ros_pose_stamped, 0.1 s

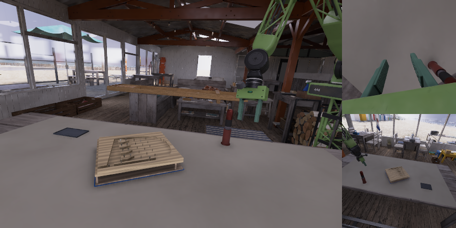R 842 228 186, 16 25 -96, 58 -80 -11, 56. Base. Camera 1276 830 379, -17 -95 -26, -98 17 5
pose: {position: {x: 0.8421, y: 0.2285, z: 0.1861}, orientation: {x: -0.943, y: -0.298, z: -0.115, w: 0.095}}
gripper: {position: 0.0564}
base: {forward: 0.0000, left: 0.0000, turn_left: 0.000}

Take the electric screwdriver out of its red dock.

pose: {position: {x: 0.8399, y: 0.1953, z: 0.2022}, orientation: {x: -0.967, y: -0.227, z: -0.093, w: 0.074}}
